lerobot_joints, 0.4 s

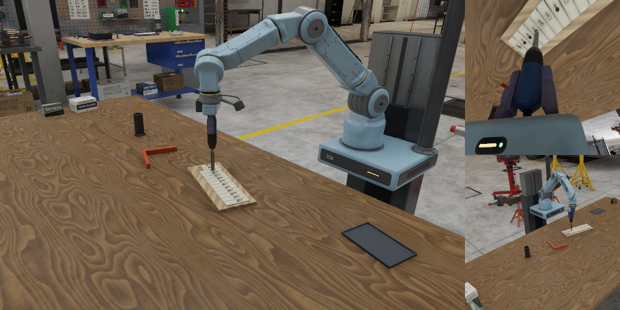R joints 11 44 -10 73 -14 76 3, 650 -171 174, 0 0 -100, 71 71 0, 28. Torso joints 456. Base. Camera 1269 695 551, -58 -71 -40, -78 63 0
{"j1.pos": 10.7, "j2.pos": 43.9, "j3.pos": -9.9, "j4.pos": 72.8, "j5.pos": -13.6, "j6.pos": 75.6, "j7.pos": 2.5, "grip.pos": 39, "t1.pos": 455.9, "forward.pos": 0.0, "left.pos": 0.0, "turn_left.pos": 0.0}

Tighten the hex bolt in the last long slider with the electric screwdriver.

{"j1.pos": 10.4, "j2.pos": 43.6, "j3.pos": -10.1, "j4.pos": 73.3, "j5.pos": -13.7, "j6.pos": 75.3, "j7.pos": 2.9, "grip.pos": 0, "t1.pos": 455.9, "forward.pos": 0.0, "left.pos": 0.0, "turn_left.pos": 0.0}
